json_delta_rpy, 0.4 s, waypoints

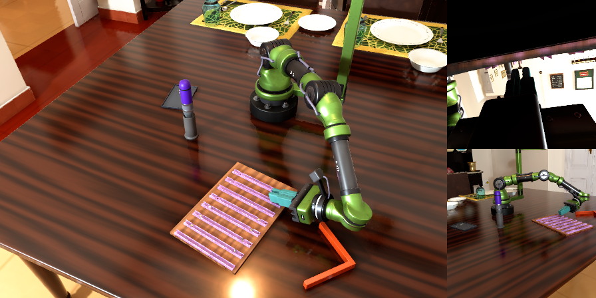R 422 147 40, -20 -93 -32, 98 -21 0, 5. Camera 1064 321 819, -66 -33 -68, -41 91 -4

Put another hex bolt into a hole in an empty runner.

{"arm": {"position": {"x": -1.2, "y": 0.1, "z": -4.5}, "grip": 0.05}}
